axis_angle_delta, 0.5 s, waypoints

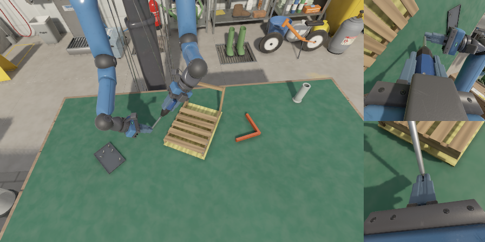R 481 -139 57, 0 72 -69, 100 0 0, 2. L 482 -20 184, -1 -64 -77, 0 -77 64, 34. Base. Camera 1006 -95 802, -56 14 -81, 33 94 -6

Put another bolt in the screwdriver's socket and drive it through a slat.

right position: 0.0 0.0 0.1; rotation: 0.98 -0.21 -0.05 0.1; gripper: 0.5
left position: 0.0 -0.7 -0.6; rotation: -0.22 0.89 -0.40 0.1; gripper: 2.4
base: 0.0 0.0 0.0
